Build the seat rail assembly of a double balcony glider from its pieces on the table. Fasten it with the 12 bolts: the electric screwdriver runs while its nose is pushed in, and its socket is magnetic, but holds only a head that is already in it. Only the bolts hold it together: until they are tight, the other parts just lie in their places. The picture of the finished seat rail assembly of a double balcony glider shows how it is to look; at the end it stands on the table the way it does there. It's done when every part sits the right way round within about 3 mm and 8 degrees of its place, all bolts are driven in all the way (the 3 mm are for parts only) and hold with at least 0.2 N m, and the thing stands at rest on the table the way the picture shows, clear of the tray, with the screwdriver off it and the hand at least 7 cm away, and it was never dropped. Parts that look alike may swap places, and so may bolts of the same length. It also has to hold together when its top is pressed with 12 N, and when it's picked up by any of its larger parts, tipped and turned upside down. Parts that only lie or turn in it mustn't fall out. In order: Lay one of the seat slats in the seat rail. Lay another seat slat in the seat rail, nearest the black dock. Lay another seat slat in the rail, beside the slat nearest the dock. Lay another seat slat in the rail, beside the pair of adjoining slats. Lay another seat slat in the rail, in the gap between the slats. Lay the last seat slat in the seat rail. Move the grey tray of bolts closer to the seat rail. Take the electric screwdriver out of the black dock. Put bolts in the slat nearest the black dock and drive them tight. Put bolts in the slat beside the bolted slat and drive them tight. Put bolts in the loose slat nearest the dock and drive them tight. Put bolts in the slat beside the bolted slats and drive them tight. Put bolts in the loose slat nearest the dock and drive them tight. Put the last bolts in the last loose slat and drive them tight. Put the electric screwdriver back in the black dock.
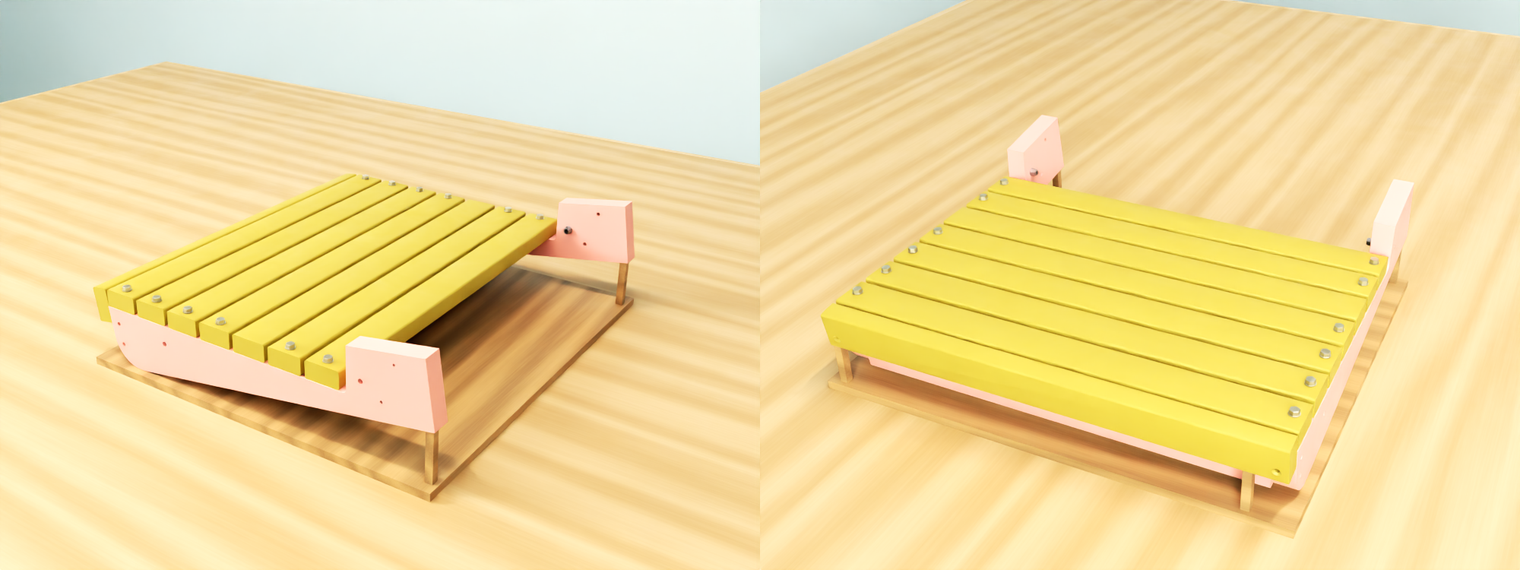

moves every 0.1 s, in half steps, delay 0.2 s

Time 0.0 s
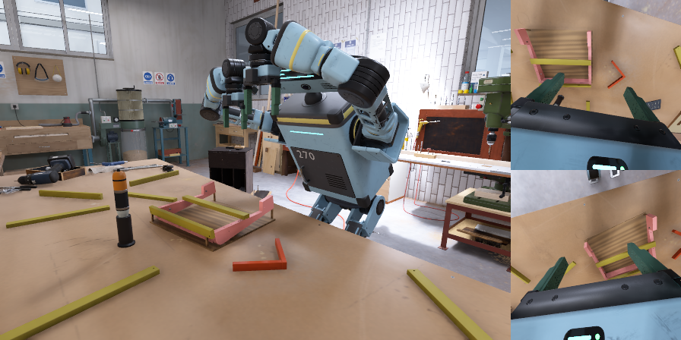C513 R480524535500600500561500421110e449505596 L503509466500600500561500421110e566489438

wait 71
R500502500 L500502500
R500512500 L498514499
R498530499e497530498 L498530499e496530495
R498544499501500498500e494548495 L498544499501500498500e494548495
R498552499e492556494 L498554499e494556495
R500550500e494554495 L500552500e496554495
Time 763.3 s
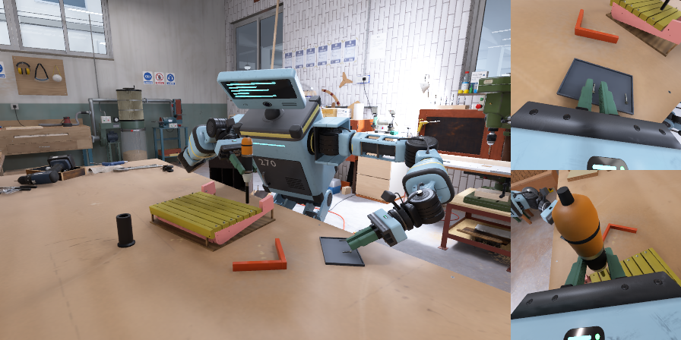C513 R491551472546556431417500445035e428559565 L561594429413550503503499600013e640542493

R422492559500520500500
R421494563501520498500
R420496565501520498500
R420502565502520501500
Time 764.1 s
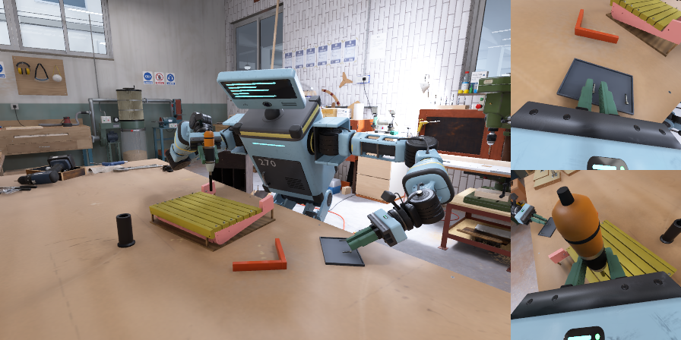C513 R456549498523556421404500472035e406562594 L561594429413550503503499600013e640543493

R425502556501518498500
R439506547500516500500
R457508533500512500500
R473512519502506501500
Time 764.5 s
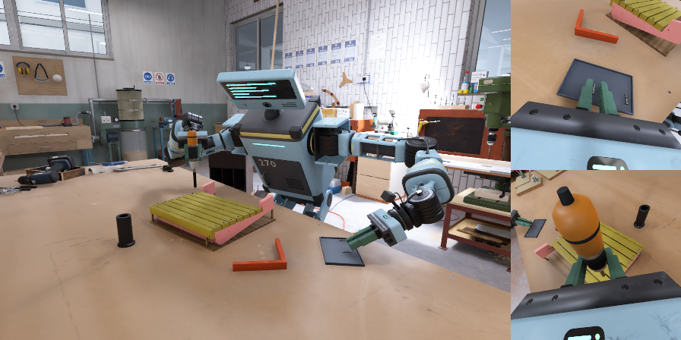C513 R440550511513557419401501485035e401563610 L561594429414550503503500600013e640543493

R487512507
R496512502500502500500
R502510501
R503508500
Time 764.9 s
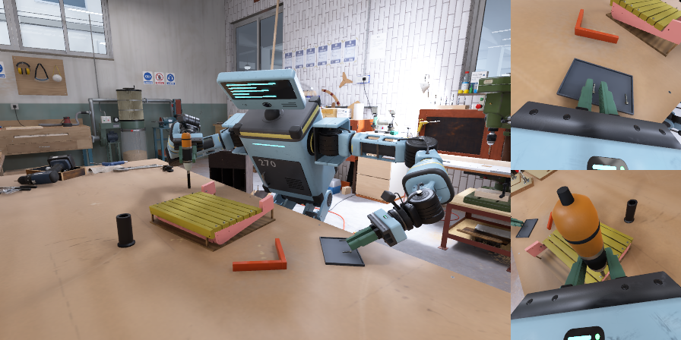C513 R437553513510557419401501488035e400564615 L561594429414550503503499600013e640543493

R501506498
R501504498
R500504500
R500504500
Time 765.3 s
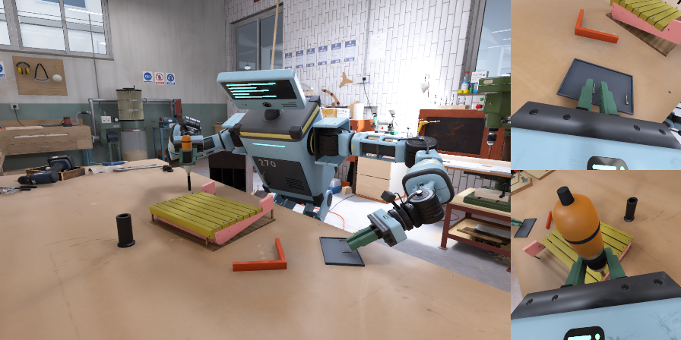C513 R437555513510557419401501489035e400565615 L561594429414550503503499600013e640543493

hold
hold
hold
hold
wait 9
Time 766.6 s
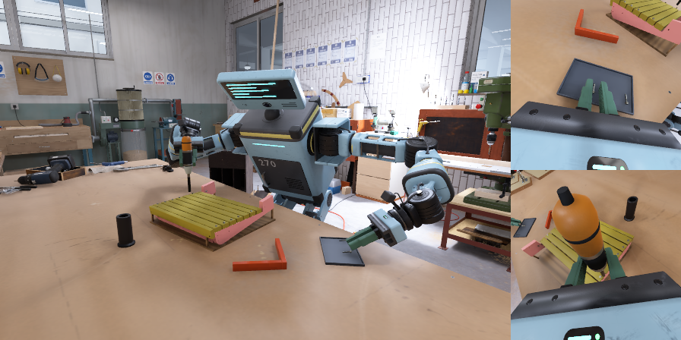C513 R437556513510557419401501488035e401565615 L561594429414550503503499600013e640543493

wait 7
R504500501
R510500503
R515500504
R512498504
R508500503
R503502502
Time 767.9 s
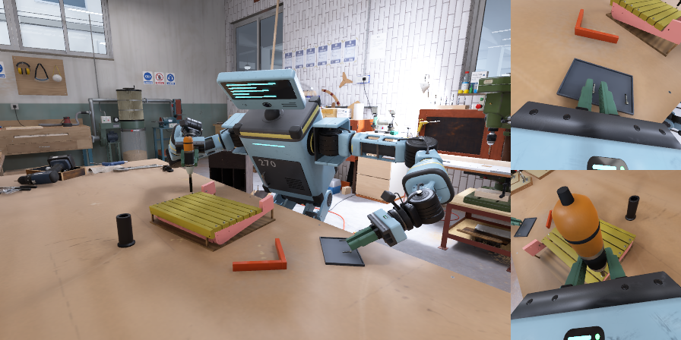C513 R439556513510557419401501488035e401566615 L561594429414550503503499600013e640543493

R502504501
R502502501
R502502501
hold
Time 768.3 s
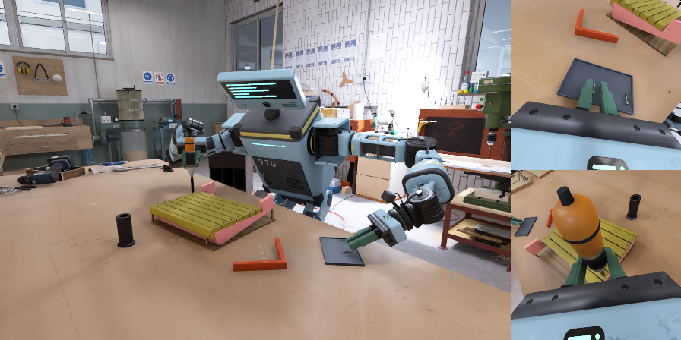C513 R440557514510557419401501488035e401566615 L561594429414550503503499600013e640543493

R499500502
hold
hold
hold
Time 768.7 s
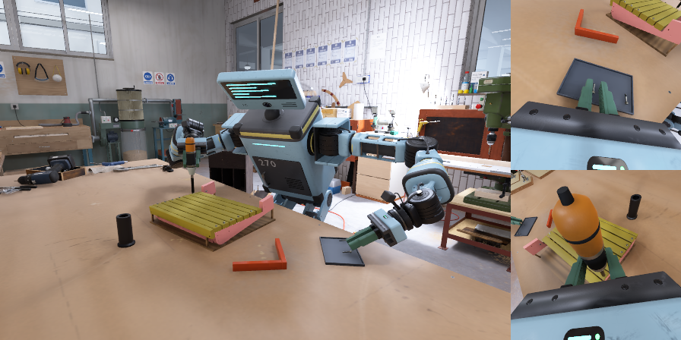C513 R440557514510557418401501488035e401566615 L561594429414550503503499600013e640543493

hold
hold
hold
hold
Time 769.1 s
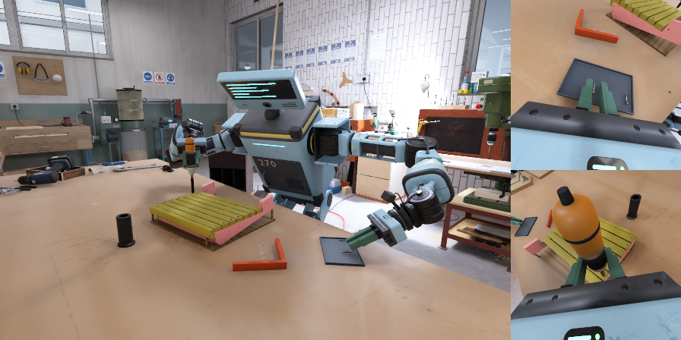C513 R440557514510557418401501488035e401566615 L561594429414550503503499600013e640543493

hold
hold
hold
hold
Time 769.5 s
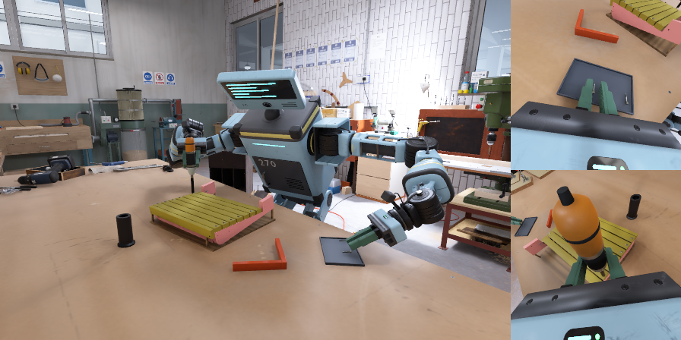C513 R440557514510557418401501488035e401566615 L561594429414550503503499600013e640543493

R500498500
hold
R498496499
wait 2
R497500500
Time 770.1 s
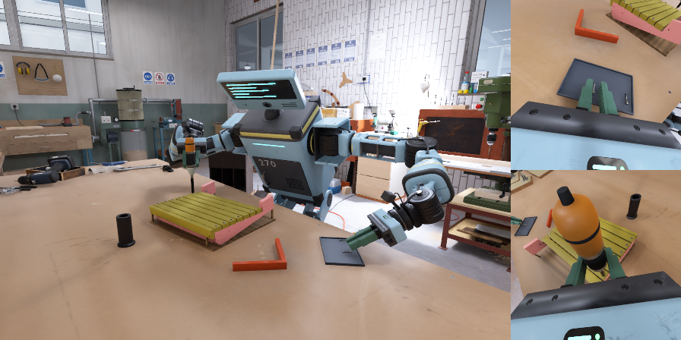C513 R439557514510557419401501488035e401566615 L561594429414550503503499600013e640543493

R497502500
hold
R500502500
hold
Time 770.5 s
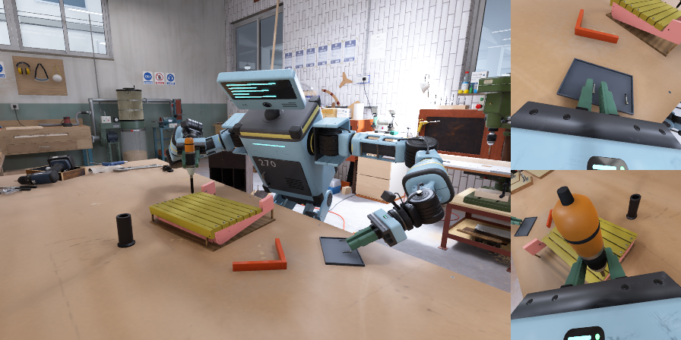C513 R439557513510557418401501488035e401566615 L561594429414550503503499600013e640543493

hold
hold
hold
hold
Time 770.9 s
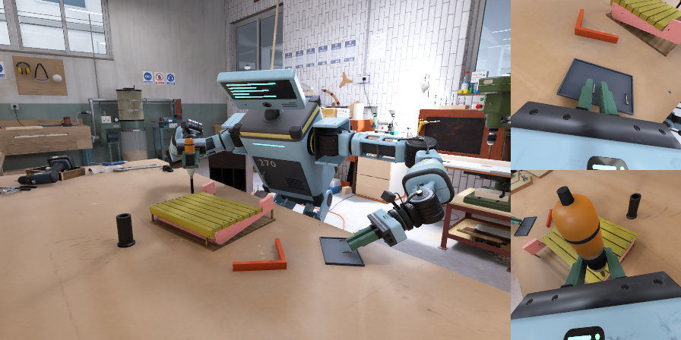C513 R439557513510557419401501488035e401567615 L561594429414550503503499600013e640543493

hold
hold
hold
hold
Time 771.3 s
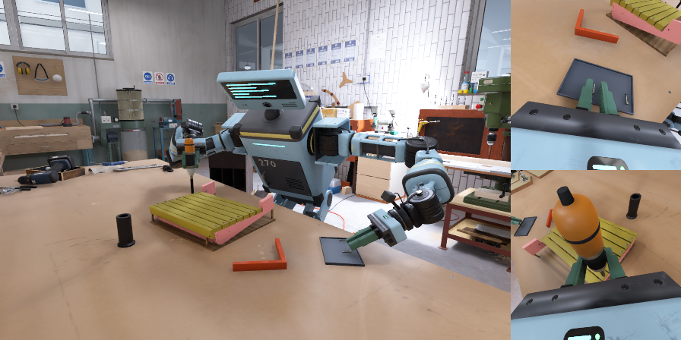C513 R439557513510557419401501488035e401567615 L561594429414550503503499600013e640543493

hold
hold
hold
R499502502
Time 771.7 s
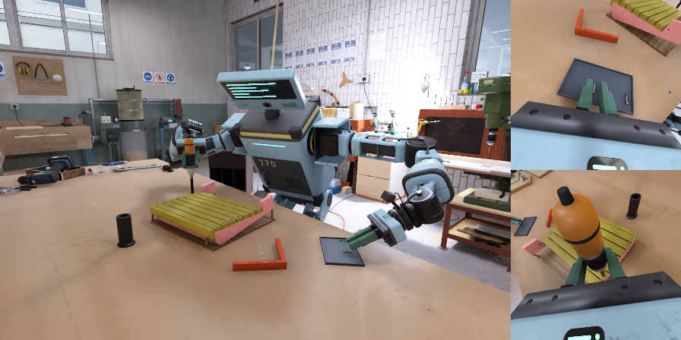C513 R439557513510557419401501488035e401567615 L561594429414550503503499600013e640543493

R499506502
R499512502
hold
hold
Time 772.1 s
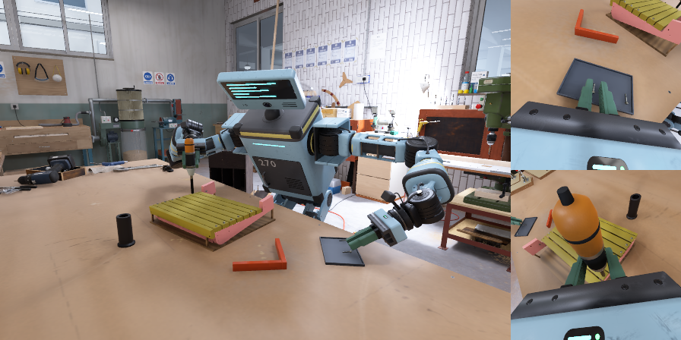C513 R439558514510556418401501488035e401567616 L561594429413550503503500600013e640543493

R498508499
hold
R498510499
hold
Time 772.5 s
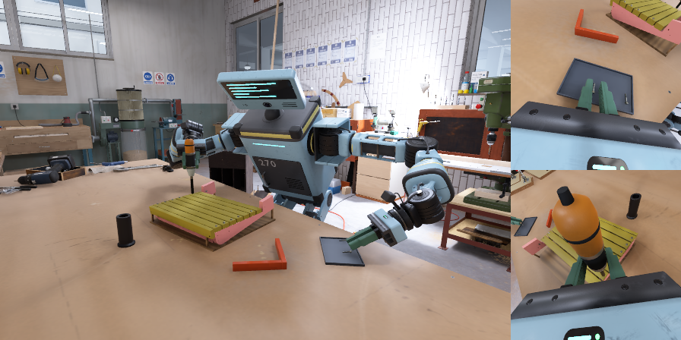C513 R439558514510556418401501488035e401567616 L561594429414550503503500600013e640543493

hold
hold
R500510500
hold
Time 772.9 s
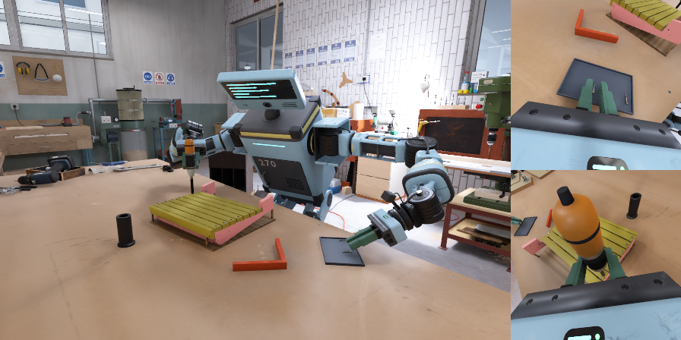C513 R439558514510556418401501488035e401567616 L561594429414550503503500600013e640543493

R498508499502500501500
R498510499
hold
hold
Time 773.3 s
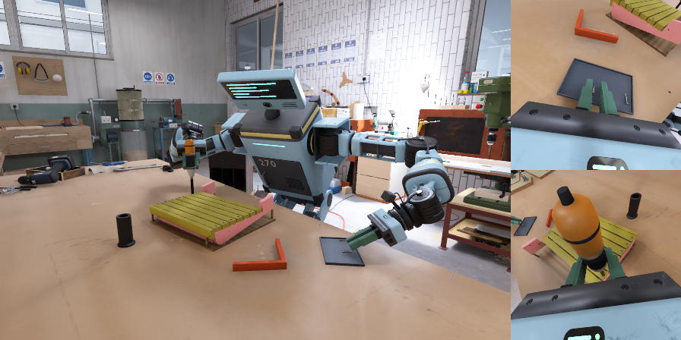C513 R439559514510556418401501488035e401568616 L561594429413550503503500600013e640543493

hold
hold
R498510499
hold
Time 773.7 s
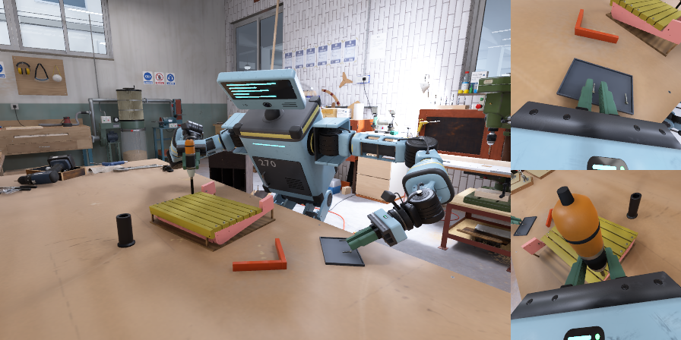C513 R439559514510556418401501488035e401568616 L561594429413550503503500600013e640543493

hold
hold
R498510499
hold
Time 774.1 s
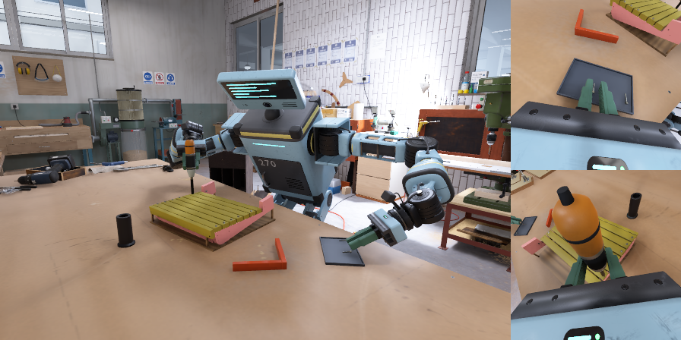C513 R439559514510556418401501488035e401568617 L561594429413550503503500600013e640543493

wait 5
Re528558473
hold
R498504499
R498484499
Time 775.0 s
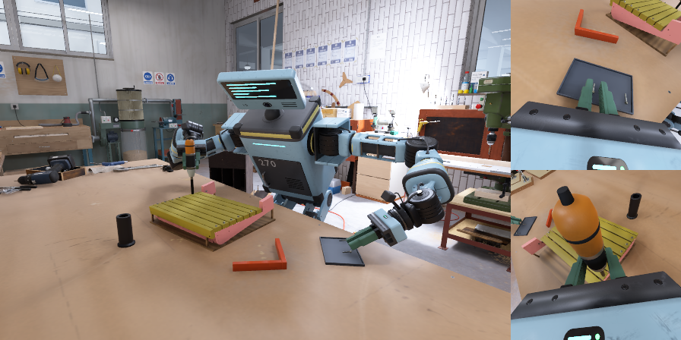C513 R439559514510556418401500488035e405575613 L561594429413550503503500600013e640543493

R498474499
R497466500
R500472503
hold
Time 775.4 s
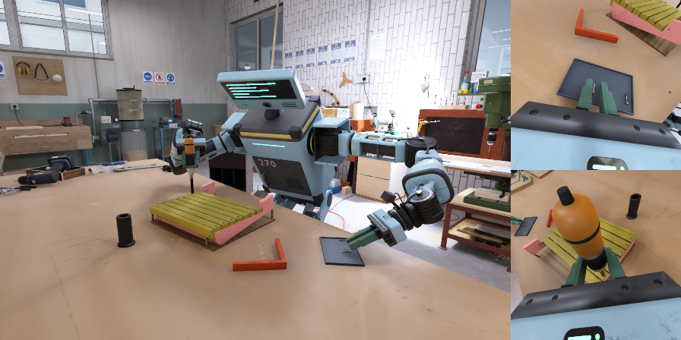C513 R439555513510557419401501488035e404572610 L561594429414550503503499600013e640543493

hold
hold
R500498500
hold
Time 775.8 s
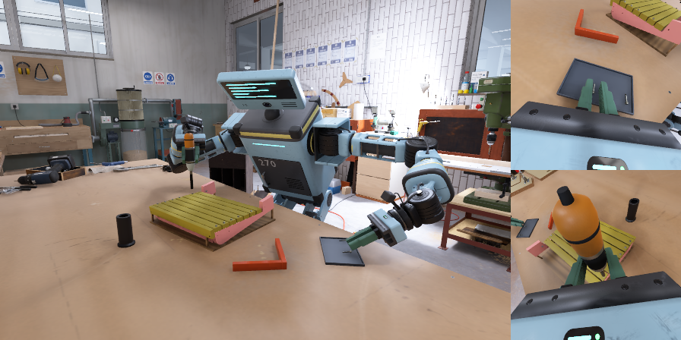C513 R439553514510557418401501488035e404571610 L561594429414550503503499600013e640543493

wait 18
L500502500
L500506500
L500510500
L502512501
L500512500
L498510499
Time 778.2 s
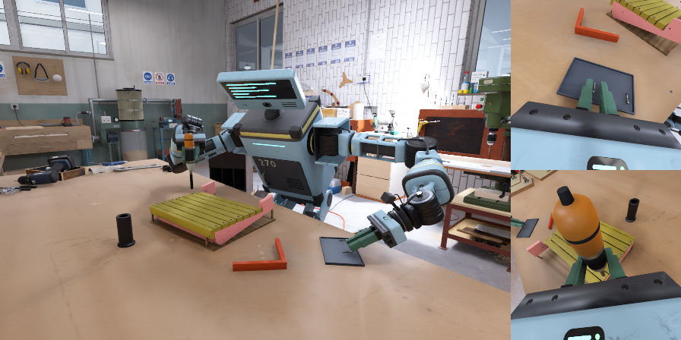C513 R439553514510557418401501488035e404571610 L561596429414550503503499600013e640543493

L498508499
L500506500
L501504498
L500500500
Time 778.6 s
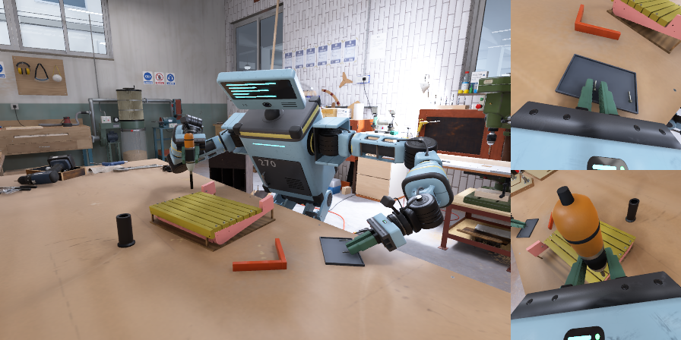C513 R439553514510557418401501488035e404571610 L560598429413550503503499600013e639543492

hold
hold
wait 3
L500500500500500500487
L503500500
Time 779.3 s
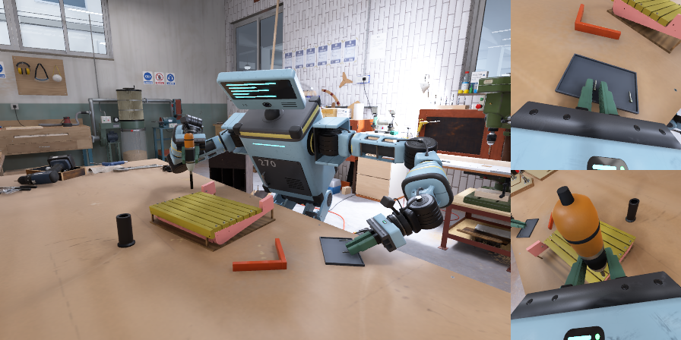C513 R439553514510557418401501488035e404571610 L560598429414550503503499600013e639543492

hold
hold
hold
hold
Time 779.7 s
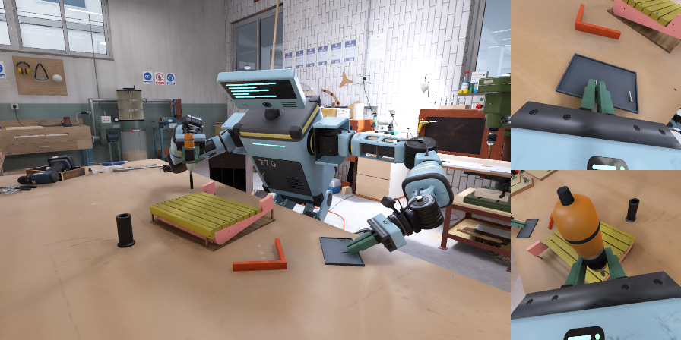C513 R439553514510557418401501488035e404571610 L561598429413550503503499600006e639543492

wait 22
L500498500
R499488502 L500488500
R499472504 L497472500
R489452514500506500500 L484454511504496495500
R476438525500512500500 L466440522509490492500
R461438541500520500500 L448438535514482488500
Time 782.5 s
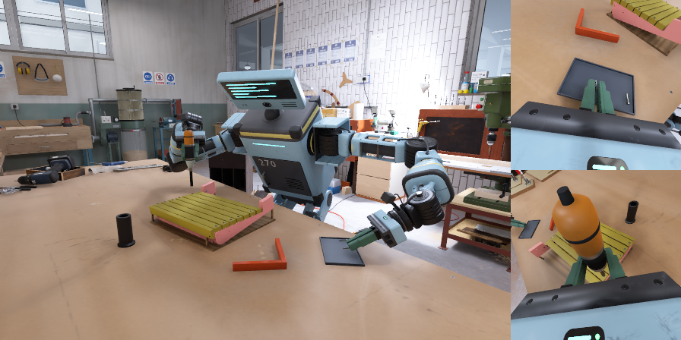C513 R438547515509557418401501490035e403568608 L559592429414551503502498600006e640542494

R447452555500528500500 L436450547518478483500
R440468565500532500500 L433462552519478482500
R439478567500532500500 L431470550522478481500
R444490560500530500500 L431476550522476481500
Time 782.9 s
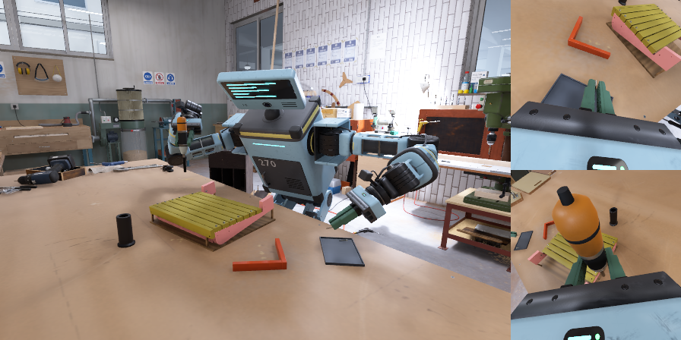C513 R427537526493557418400501509035e399560615 L546581438421561497487487598006e642540496

R450498552500526500500 L432478549522476481500
R461500541500520500500 L433480552522476481500
R472500529500514500500 L431482553522476481500
R487500517 L431486553522476481500e444490452
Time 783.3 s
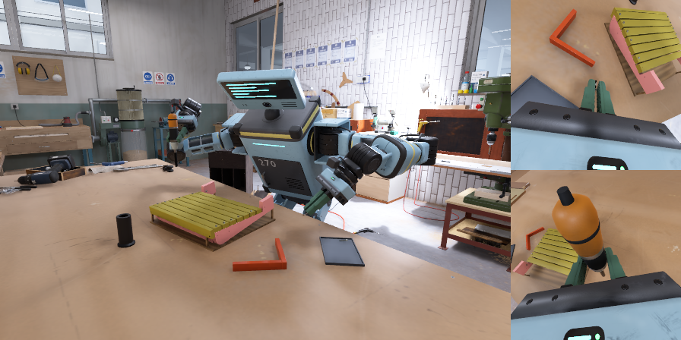C513 R417536537478557421404501528035e398558627 L531576449431572495467475591006e637540490

L431490553522476481500
R499498502500502500500 L431492553520476480500
R500498500 L434496553520476480500
R500498500499500502500 L435494551521476483500e414480457
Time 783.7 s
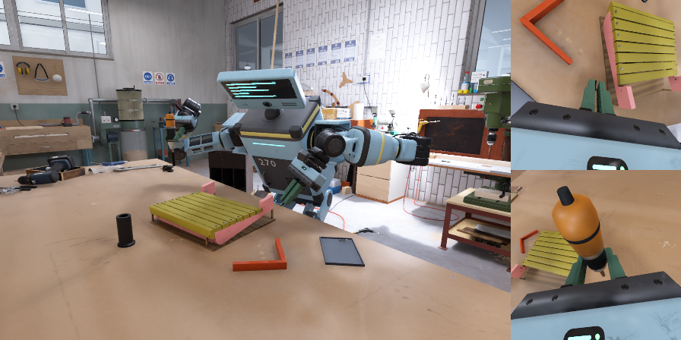C513 R415536540475557422405501531035e398558629 L516573461443582495448468579006e622538479

L434494553521476483500
L437494553522476481500
L437494555522476481500
L439494554520476480500
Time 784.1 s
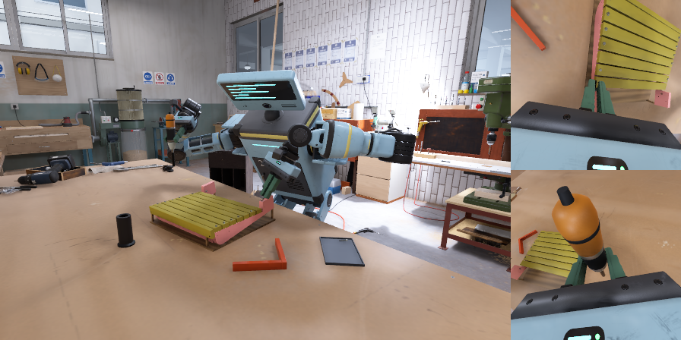C513 R415536540474557422405501532035e397558629 L502572472455589499430465563006e603534470

L438492558520476480500
L437494560521476483500e402474496
L437496560521476483500
R502498501 L435498559519476482500
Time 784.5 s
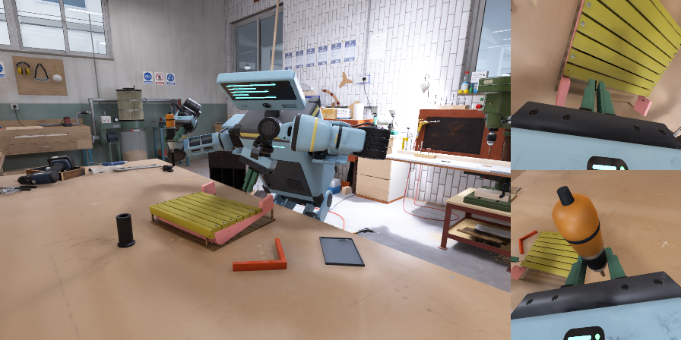C513 R415536539474557422405501531035e398558629 L488571485468594507416468544006e581529468

L433502554519478482500
L430504555521478483500
L431504560521476483500
L431502560521476483500
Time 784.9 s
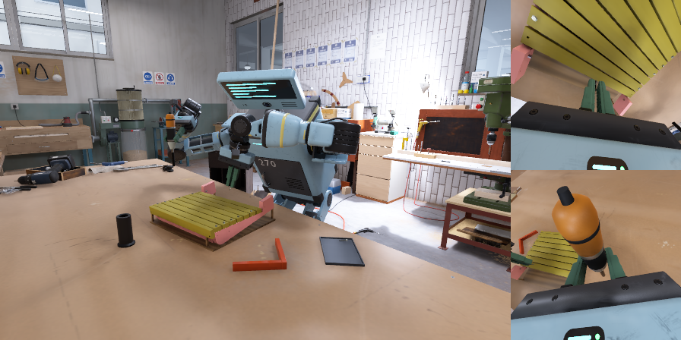C513 R415536539474557422405501532035e398558629 L473571497479596516406476523006e559527470

L427502555521478483500
L429504554521478483500
L430506555519476482500
L440508552518478483500
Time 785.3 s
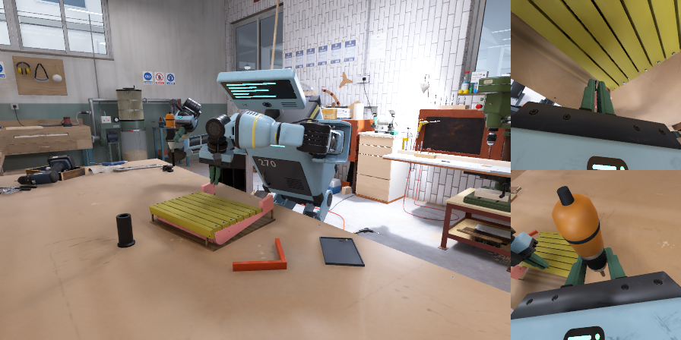C513 R415536539474557422405501532035e398558629 L458572509488595529401487503006e539528478

L446512547515482487500
L460516532512486491500
L474520521508492493500
L487520510504496498500
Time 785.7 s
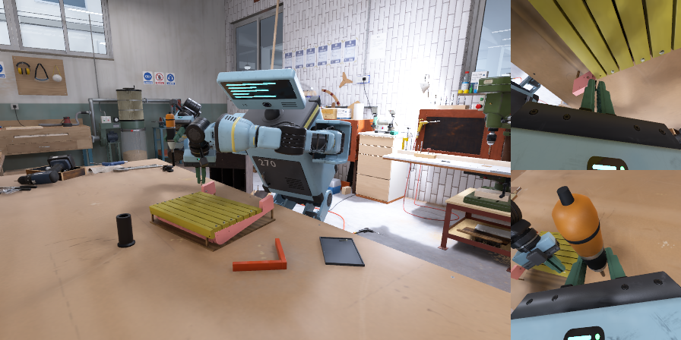C513 R415536540474557422405501532035e398558629 L446574519494592539401498489006e525531487

L495514504
L500510500
L502510501
L502508501
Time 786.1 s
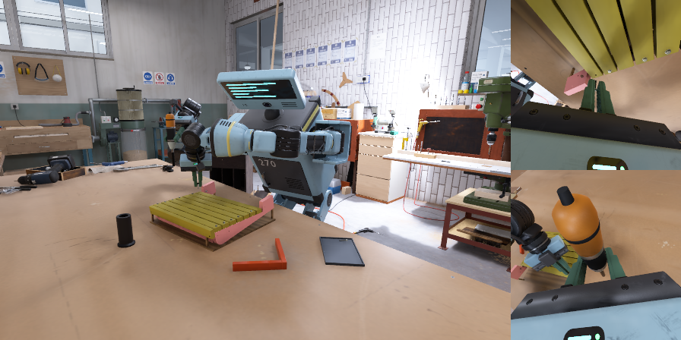C513 R415536539474557422405501531035e398558629 L444578521494591540401500487006e523533489

L501506498
L501504498
L502504501
L500504503
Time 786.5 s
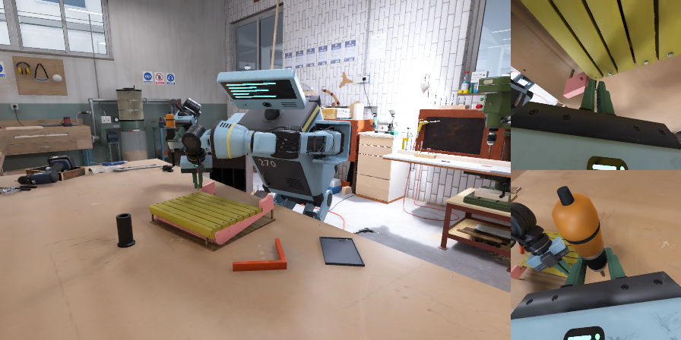C513 R415536540474557422405501531035e398558629 L444579521494591540401500487006e524534488

hold
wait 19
L500502500
L500506500
L503506500
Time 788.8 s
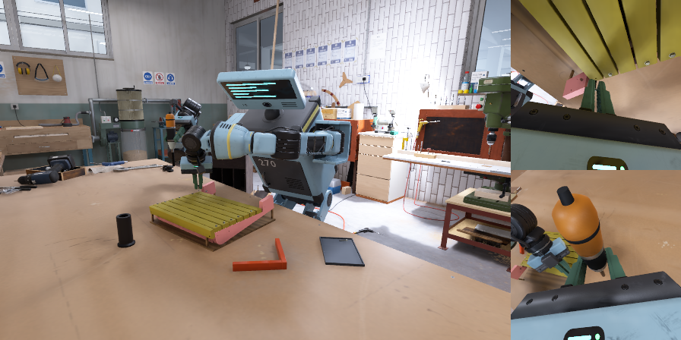C513 R415536540474557422405501531035e398558629 L444580521494591540401500487006e524534488

L503504500
L500504500
L500504500
L500504500
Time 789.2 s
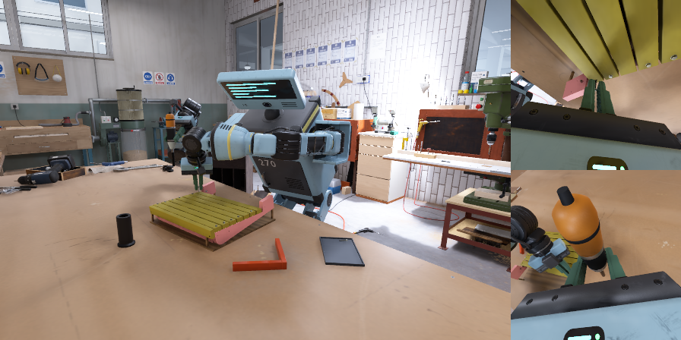C513 R415536539474557422405501531035e398558629 L445581521494591540401500487006e524535488

hold
L500504500
L500504500
L500506500
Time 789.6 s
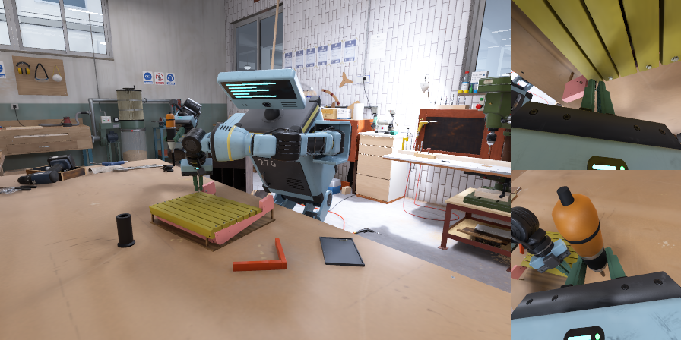C513 R415536540474557422405501531035e398558629 L444582521494591540401500487006e524535488

L500508500
L500508500
L500506500
hold
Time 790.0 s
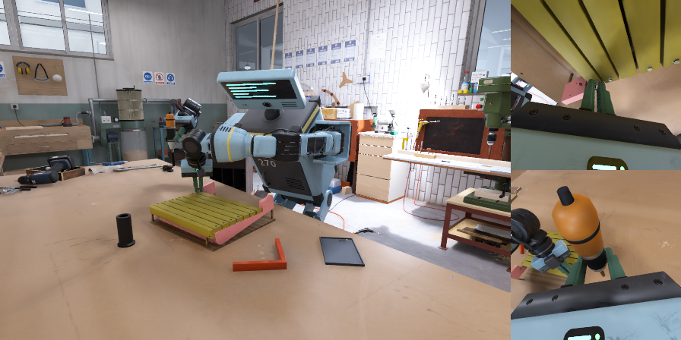C513 R415536540474557422405501531035e398558629 L444583521494591540401500487006e524536488

L500502500
hold
L500500500
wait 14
L500498503
hold
hold
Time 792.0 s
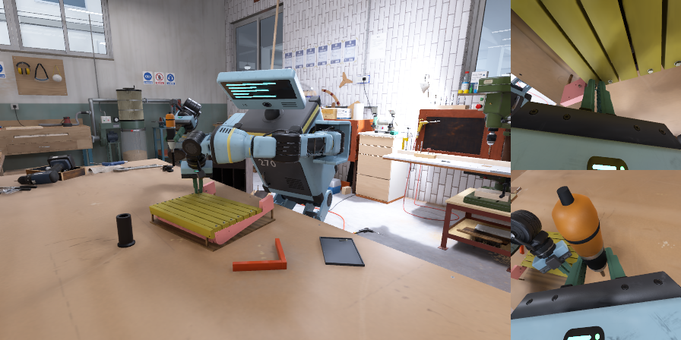C513 R415536540474557422405501531035e398558629 L444584521494591540401500487006e524536488

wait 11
L500500500500500500514
L500500500500500500505
hold
hold
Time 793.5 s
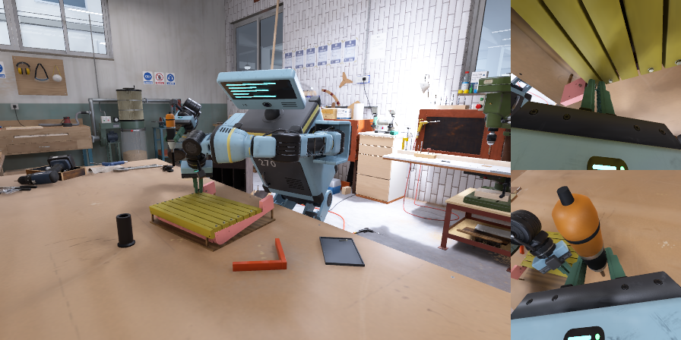C513 R415536540474557422405501531035e398558629 L444584521494591540401500487014e524536488

hold
hold
hold
hold
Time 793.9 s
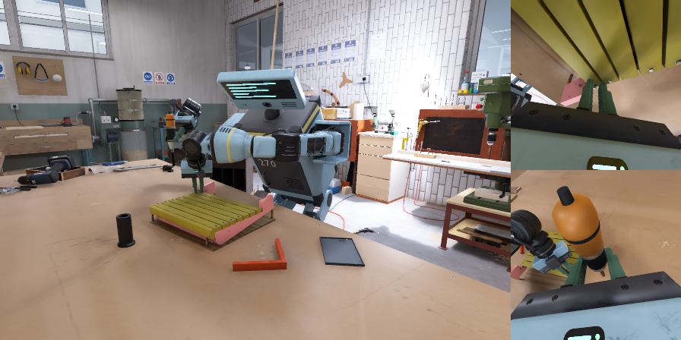C513 R415536540474557422405501531035e398558629 L444584521494591540401500487011e524536488

hold
hold
hold
hold
